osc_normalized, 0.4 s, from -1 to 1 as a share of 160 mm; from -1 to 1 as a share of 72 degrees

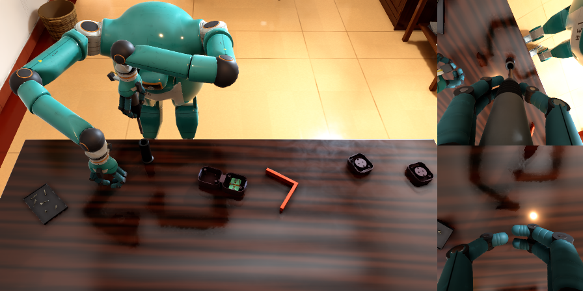R 555 -120 866, 2 3 -100, 3 100 3, 5, tips 0 -12 129, 12 10 130, -12 11 131. L 363 -36 1040, 0 -1 -100, -87 50 0, 24, tips 0 22 145, 12 -18 146, -12 -20 146. Base. Camera 1258 241 1935, -64 1 -77, 0 100 1

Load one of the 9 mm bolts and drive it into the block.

[0.000, 0.000, 0.000, 0.000, 0.000, 0.000, 0.93, 0.000, 0.000, 0.000, 0.000, 0.000, 0.000, 0.000, 0.000, 0.000, -0.001, 0.000, 0.058, 0.000, 0.000, 0.000, 0.85, 0.000, 0.000, 0.000, 0.000, 0.000, 0.000, 0.000, 0.000, 0.000, 0.000, 0.000, 0.000]
